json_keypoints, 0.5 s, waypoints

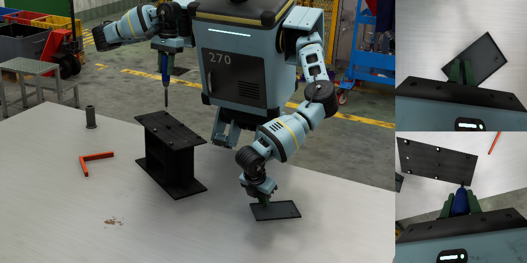R 339 -147 360, 14 -1 -99, -8 -100 0, 29. L 459 312 27, -43 9 -90, 20 98 0, 10. Base. Camera 1841 858 966, -78 -45 -42, -50 86 1
{"right": {"points": [322.8, -145.6, 478.9, 341.1, -122.3, 360.1, 337.4, -171.3, 360.1]}, "left": {"points": [510.2, 301.0, 134.6, 461.5, 326.2, 26.9, 455.7, 297.2, 26.8]}, "base": [0.0, 0.0, 0.000]}

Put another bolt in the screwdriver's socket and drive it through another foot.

{"right": {"points": [322.7, -145.7, 479.7, 339.9, -136.6, 360.8, 338.3, -157.0, 360.8]}, "left": {"points": [510.0, 300.9, 134.7, 461.5, 326.3, 26.9, 455.6, 297.1, 26.8]}, "base": [-0.1, -0.1, 0.000]}
